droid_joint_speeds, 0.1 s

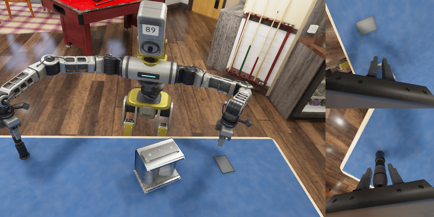R joints 105 68 -116 55 -79 84 16, 447 -584 925, 0 0 -100, 52 86 0, 46. L joints 95 71 -78 99 -86 106 -73, 418 383 1022, 0 0 -100, 98 -20 0, 13. Torso joints 382. Base. Camera 1132 89 1759, -77 1 -63, -8 99 11

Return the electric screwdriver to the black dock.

[0.30, -0.02, 0.09, -0.04, -0.12, 0.37, -0.01, 0.58, 0.00, 0.00, 0.00, 0.00, 0.00, 0.00, 0.00, 0.88, 0.000, 0.000, 0.000, 0.00]
